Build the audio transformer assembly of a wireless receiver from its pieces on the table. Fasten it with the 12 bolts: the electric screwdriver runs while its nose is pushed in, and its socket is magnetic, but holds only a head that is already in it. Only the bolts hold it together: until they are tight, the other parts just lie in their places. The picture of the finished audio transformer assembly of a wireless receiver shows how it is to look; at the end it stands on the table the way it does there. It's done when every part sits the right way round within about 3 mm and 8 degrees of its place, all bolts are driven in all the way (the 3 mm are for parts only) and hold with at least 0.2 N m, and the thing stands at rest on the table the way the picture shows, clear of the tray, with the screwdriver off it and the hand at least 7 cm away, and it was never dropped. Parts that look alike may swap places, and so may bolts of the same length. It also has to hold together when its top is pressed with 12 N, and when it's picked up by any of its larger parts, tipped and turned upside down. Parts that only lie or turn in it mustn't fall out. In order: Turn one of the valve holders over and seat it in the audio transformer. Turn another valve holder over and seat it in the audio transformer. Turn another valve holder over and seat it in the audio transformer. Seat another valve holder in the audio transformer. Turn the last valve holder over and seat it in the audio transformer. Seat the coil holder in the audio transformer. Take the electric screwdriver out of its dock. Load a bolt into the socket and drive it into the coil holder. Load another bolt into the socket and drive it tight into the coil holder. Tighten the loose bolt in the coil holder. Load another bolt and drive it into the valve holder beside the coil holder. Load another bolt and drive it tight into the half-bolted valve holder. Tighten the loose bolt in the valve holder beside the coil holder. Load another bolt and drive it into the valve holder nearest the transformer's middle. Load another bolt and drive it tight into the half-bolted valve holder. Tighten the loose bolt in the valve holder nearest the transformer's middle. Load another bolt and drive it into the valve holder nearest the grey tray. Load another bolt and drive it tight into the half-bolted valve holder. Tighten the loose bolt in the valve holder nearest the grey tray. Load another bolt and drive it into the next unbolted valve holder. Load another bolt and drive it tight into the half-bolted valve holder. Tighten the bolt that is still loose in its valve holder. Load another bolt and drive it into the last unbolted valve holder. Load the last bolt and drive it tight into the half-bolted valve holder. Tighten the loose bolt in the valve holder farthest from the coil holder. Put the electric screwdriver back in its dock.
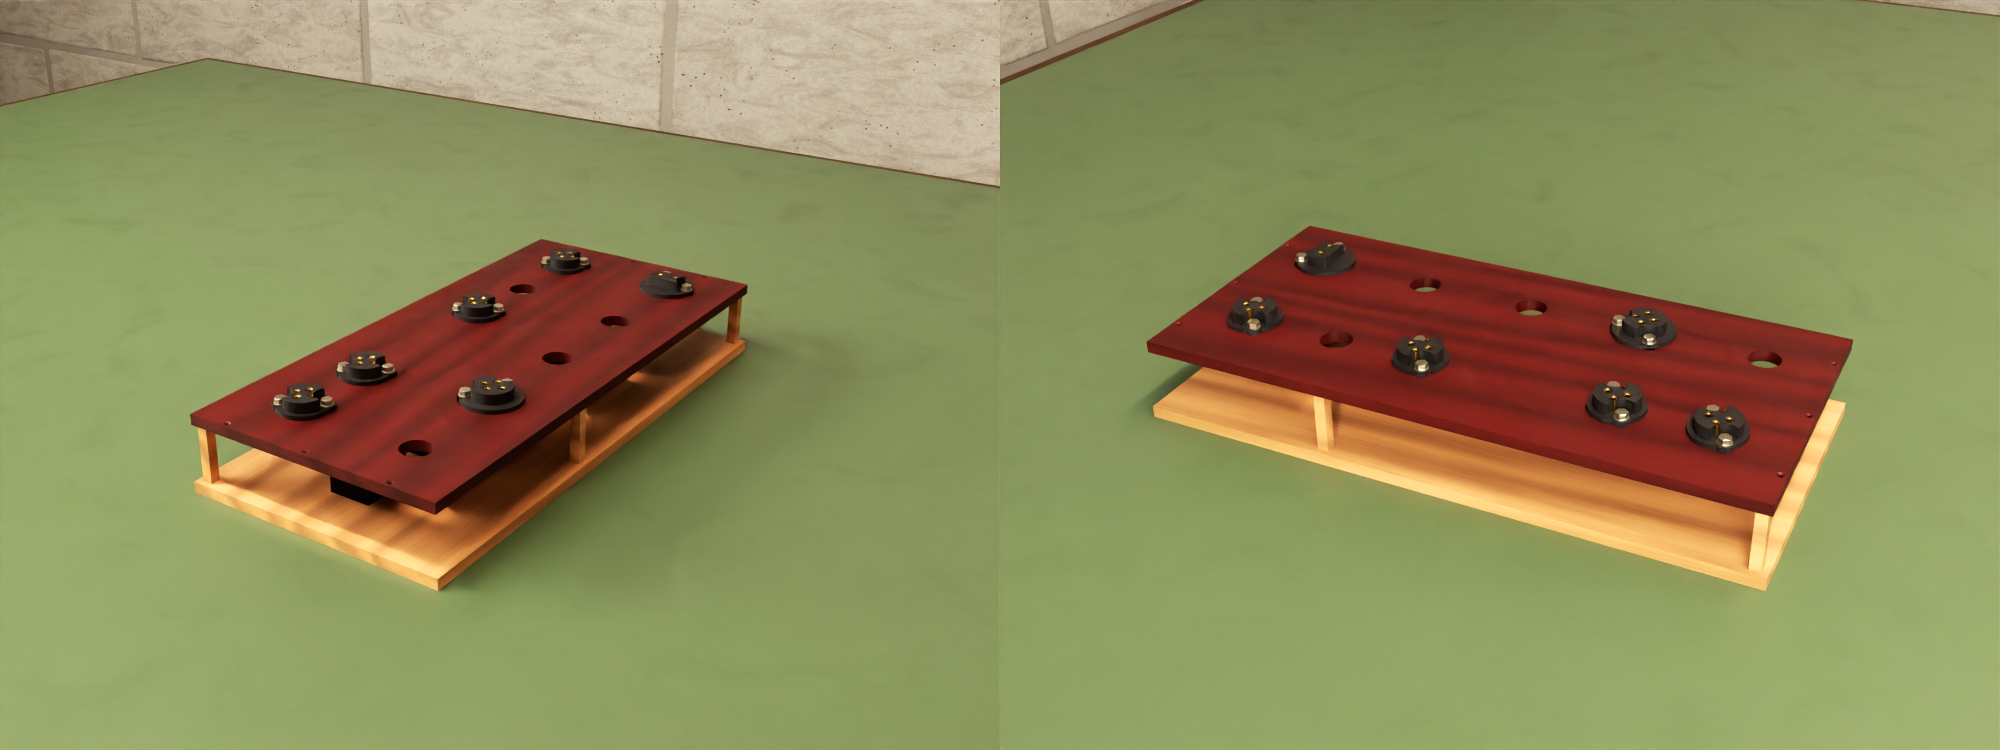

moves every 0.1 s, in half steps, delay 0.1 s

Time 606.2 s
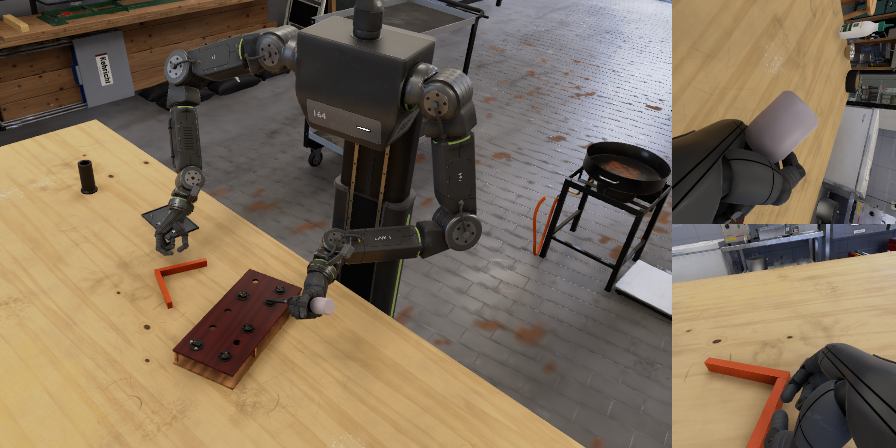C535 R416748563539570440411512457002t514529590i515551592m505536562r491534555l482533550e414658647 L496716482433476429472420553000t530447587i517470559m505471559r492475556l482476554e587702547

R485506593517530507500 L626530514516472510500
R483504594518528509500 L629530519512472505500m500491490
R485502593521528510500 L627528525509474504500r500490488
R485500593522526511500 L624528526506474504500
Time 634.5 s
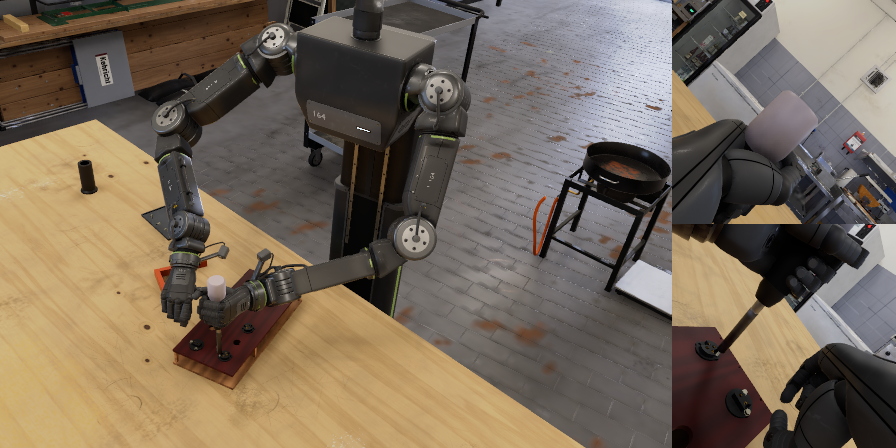C535 R437736490500597474498474403002t515528591i515550592m506537562r492534556l482533550e417672591 L443707477400492501500511599000t530447587i517470559m504471559r492475556l482475553e554692519

hold
hold
Lr499491488
hold
hold
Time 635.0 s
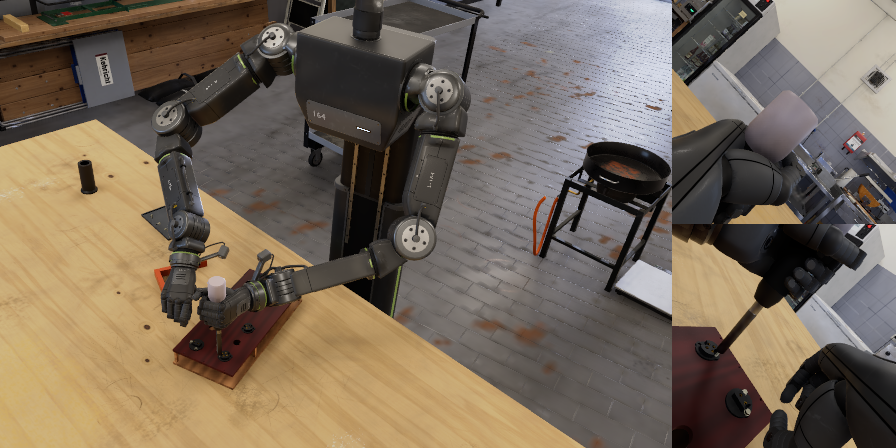C535 R437736490500597474498474403002t515528591i515550592m506537562r492534556l482533550e417672591 L444707477400492501500510599000t530447587i517470559m504471559r492475556l482475553e554692519

L503498501m500492490
hold
L504500503
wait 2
L501498502
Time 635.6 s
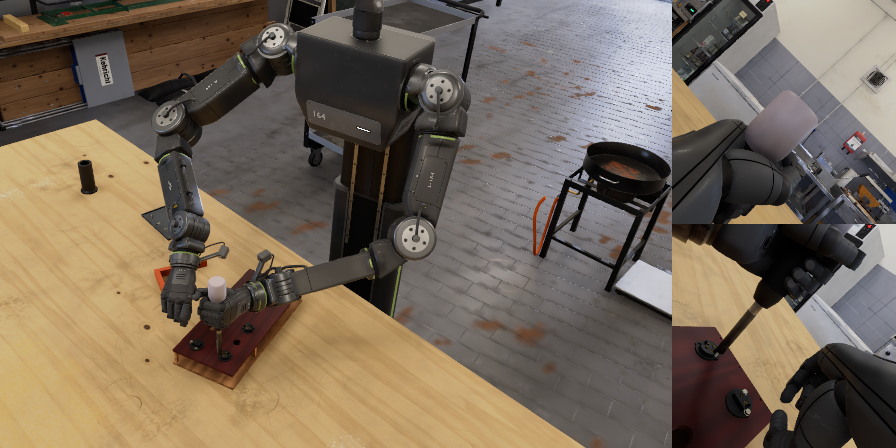C535 R437736490500597474498474403002t515528591i515550592m506537562r492534556l482533550e417672591 L444708477400492501500510599000t530447587i517470559m504471559r492475555l482475553e554692519

hold
L501498502
L503500501
Lr500490488
hold
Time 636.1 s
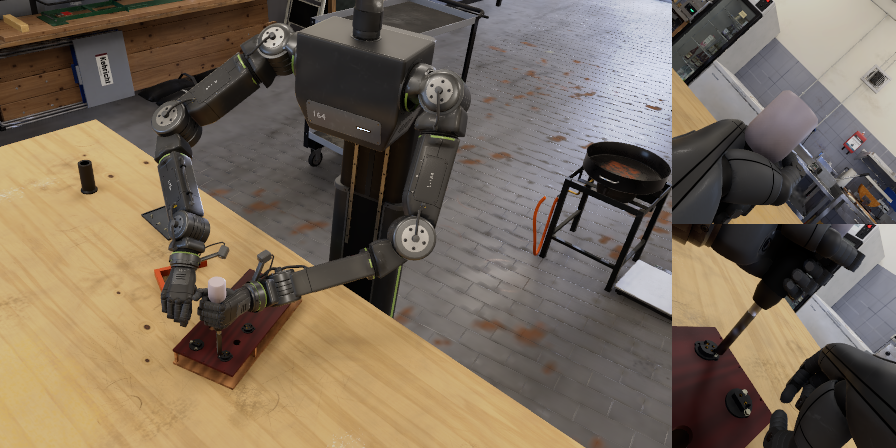C535 R437736490500597474498474403002t515528591i515550592m506537562r492534556l482533550e417672591 L444708477400492501500510599000t530447587i517470559m504471559r492475555l482475553e554692519

Lm500492490
hold
hold
Lr499490488
hold
hold
Lr498490488
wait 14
L501496502l499492486
hold
L501498502
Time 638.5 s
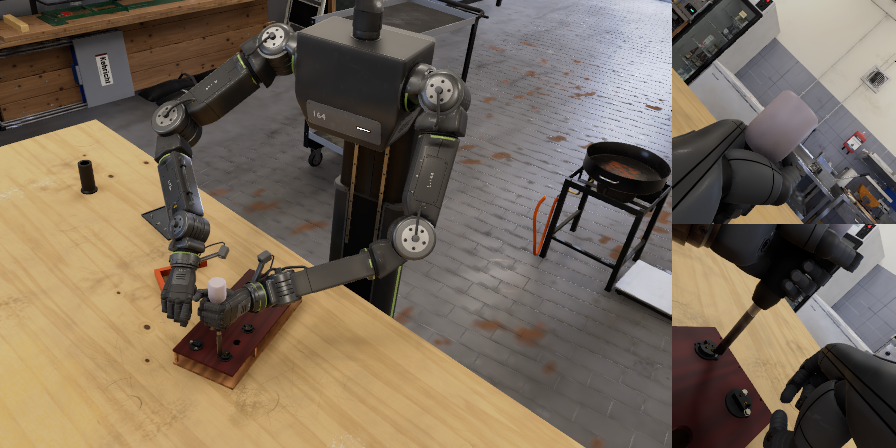C535 R437736490500597474498474403002t515528591i515550592m506537562r492534556l482533550e417672591 L444708477400492501500511599000t530447587i517470559m505471559r492475555l482475553e554692519

L501500502
L501504502
L502504504r499490489
L500506504
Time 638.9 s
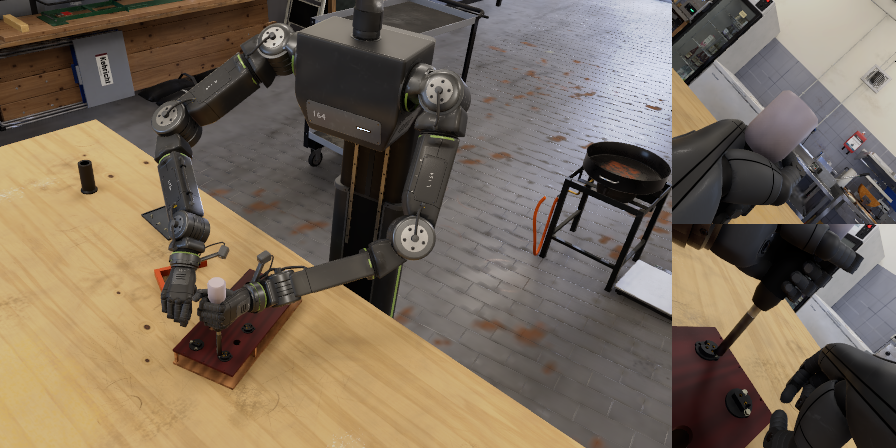C535 R437736490500597474498474403002t515528591i515550592m506537562r492534556l482533550e417672591 L443708477400492501500511599000t530447587i517470559m505471559r492475555l482475553e554692519

L499508503l500491485
hold
hold
hold
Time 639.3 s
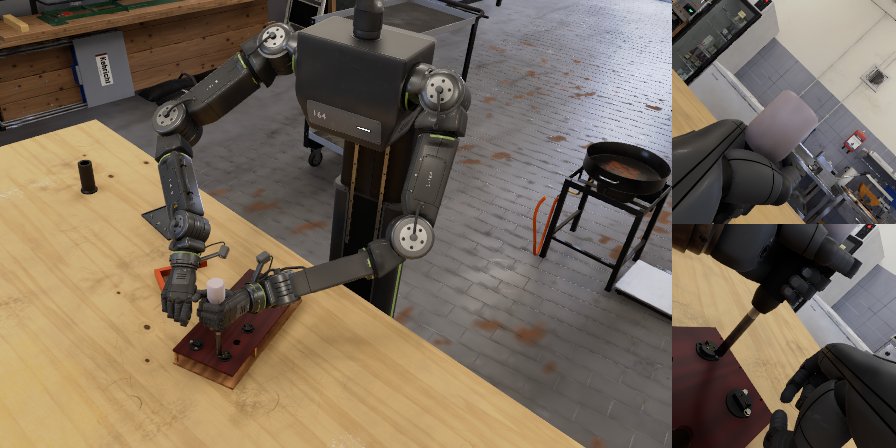C535 R437736490500597474498474403002t515528591i515550592m506537562r492534556l482533550e417672590 L443709477400493501500511599000t530447587i517470559m505471559r492474556l482475554e553692519

hold
hold
L502504504
hold
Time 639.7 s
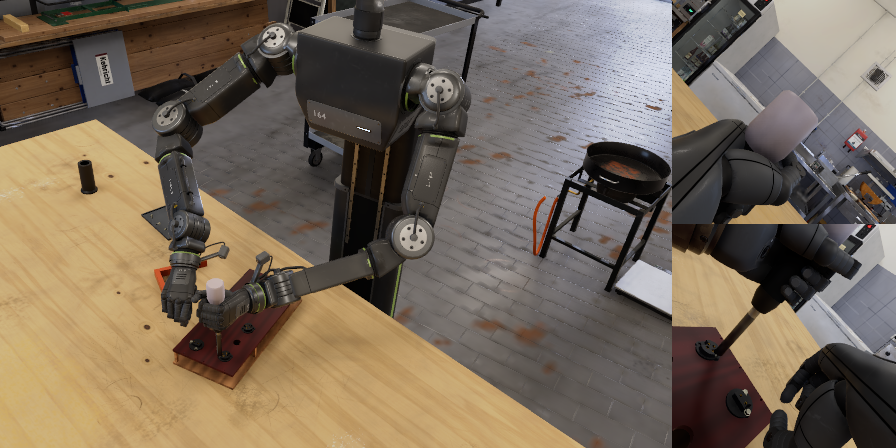C535 R437736490500597474498474403002t515528591i515550592m506537562r492534556l482533550e418672590 L443709477400494501500511599000t530447587i517470559m505471559r493474556l482475554e553692519

Lr499491488
L502502504
hold
hold
